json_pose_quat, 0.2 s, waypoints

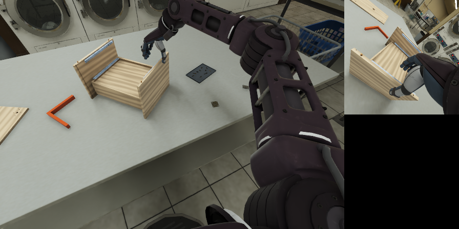R 635 -212 218, 0 -1 -100, 77 64 0, 60, tips 13 3 104, 18 76 105, 4 76 105, -11 76 102, -24 77 91. Base. Head -26 51. Camera 120 -35 561, 56 -27 -78, -44 -90 0
{"arm": {"position": [0.635, -0.212, 0.218], "rotation": [0.001, 0.422, 0.906, -0.003], "gripper": 0.060, "thumb": [0.013, 0.003, 0.104], "index": [0.018, 0.076, 0.105], "middle": [0.004, 0.076, 0.105], "ring": [-0.011, 0.076, 0.102], "little": [-0.024, 0.077, 0.091]}, "base": [0.000, 0.000, 0.000], "head": [-0.450, 0.897]}

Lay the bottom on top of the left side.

{"arm": {"position": [0.635, -0.206, 0.205], "gripper": 0.058, "thumb": [0.013, 0.004, 0.104], "index": [0.018, 0.075, 0.105], "middle": [0.004, 0.075, 0.105], "ring": [-0.011, 0.075, 0.102]}, "head": [-0.448, 0.897]}
